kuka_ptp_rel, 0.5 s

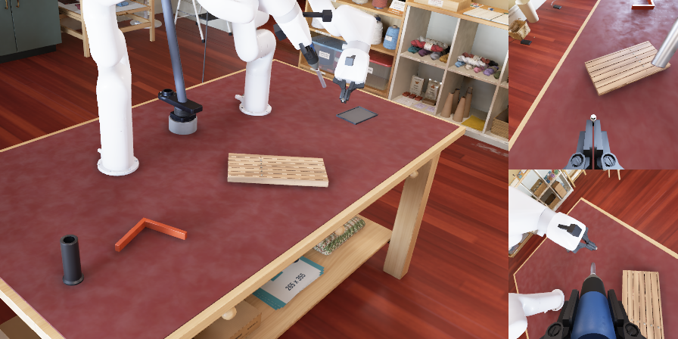R joints 51 -8 -9 112 32 47 -16, 430 88 399, 11 64 -76, 69 -60 -41, 35. L joints -10 -14 -2 141 49 56 -111, 470 284 210, 22 -60 -77, -94 -33 -1, 2. Camera 1329 -1255 915, -53 68 -51, 75 65 8

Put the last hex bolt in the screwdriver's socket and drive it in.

R: PTP_REL {A1 0.04, A2 -0.41, A3 -0.09, A4 0.81, A5 0.75, A6 -0.71, A7 -0.80}
R: GRIP(0.8)
L: PTP_REL {A1 1.07, A2 7.11, A3 -3.90, A4 -6.99, A5 1.08, A6 18.68, A7 -15.48}
L: GRIP(0.0)
